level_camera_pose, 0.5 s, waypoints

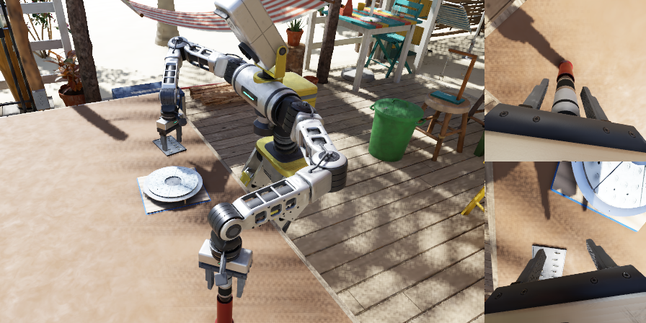R -259 790 1302, 0 100 0, -53 0 -85, 77. L -12 728 555, 1 100 0, -96 1 29, 62. Base. Camera 873, 2 55 83, 100 -4 0
R435698575500600500447500415077 L497682389501600500404501529062 B500500500

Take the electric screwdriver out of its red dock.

L497683389500600500404500529062
